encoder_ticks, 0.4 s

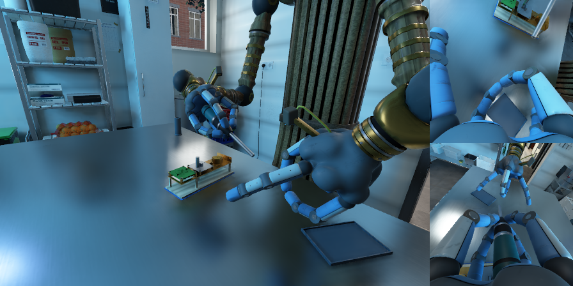R joints 15 9 -28 99 66 -83 48, 596 104 210, 4 91 -42, 89 -22 -40, 24, tips 0 -20 177, 20 3 178, -2 24 178, -22 0 177. L joints 65 25 -54 87 60 -104 74, 609 320 117, 1 -63 -77, -28 -74 61, 0, tips 0 9 163, 134 0 167, 0 -10 163, -135 0 167. Torso joints 474. Base. Camera 945 519 345, -57 -76 -32, -80 60 1
2218,2148,1730,3170,2795,1106,2594,24,0,-20,177,20,3,178,-2,24,178,-22,0,177,2789,2327,1433,3038,2734,864,2886,0,0,9,163,134,0,167,0,-10,163,-135,0,167,474,0,0,2048

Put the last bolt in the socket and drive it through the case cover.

2208,2120,1751,3099,2944,1164,2589,9,4,6,160,-19,2,147,-1,-15,150,15,3,149,2792,2329,1457,2999,2838,853,2706,0,0,8,162,135,0,167,0,-9,162,-134,0,167,474,0,0,2048
